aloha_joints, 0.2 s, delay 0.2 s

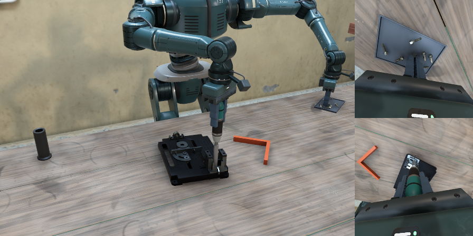R joints 89 26 -89 61 -91 90 5, 597 -190 200, 1 -1 -100, 50 -87 1, 30. L joints 62 88 -97 94 -94 56 47, 321 526 15, 0 0 -100, 64 -77 0, 4. Torso joints 394. Base. Camera 1364 -634 655, -82 34 -45, 38 92 0
[1.089, 1.541, -1.696, 1.649, -1.642, 0.969, 0.826, 0.03, 1.562, 0.446, -1.557, 1.060, -1.593, 1.570, 0.092, 0.27, 0.394, 0.000, 0.000, 0.000]

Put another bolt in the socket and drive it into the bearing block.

[1.088, 1.539, -1.697, 1.646, -1.643, 0.968, 0.826, 0.00, 1.555, 0.445, -1.555, 1.046, -1.588, 1.566, 0.080, 0.00, 0.394, 0.000, 0.000, 0.000]
